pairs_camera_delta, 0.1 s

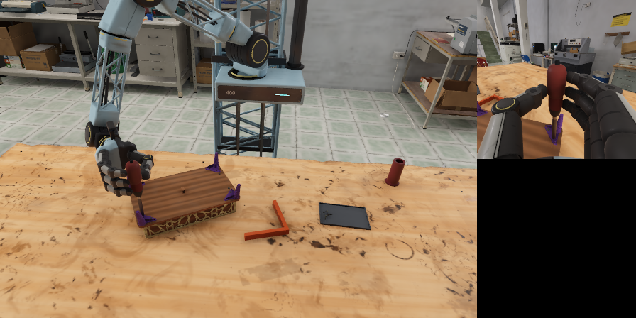R -274 48 827, 59 45 -67, -81 33 -49, 29, tips 0 -28 176, 30 24 178, 0 24 178, -30 22 178. Camera 702, 2 -83 -56

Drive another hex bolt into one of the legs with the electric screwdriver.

position x=+0 y=+2 z=+1 rotation rx=+0.1 ry=+0.0 rz=+0.1 grip=-14 thumb thumb_x=+0 thumb_y=+23 thumb_z=-9 index index_x=+0 index_y=-13 index_z=-4 middle middle_x=+0 middle_y=-14 middle_z=-4 ring ring_x=+0 ring_y=-10 ring_z=-4
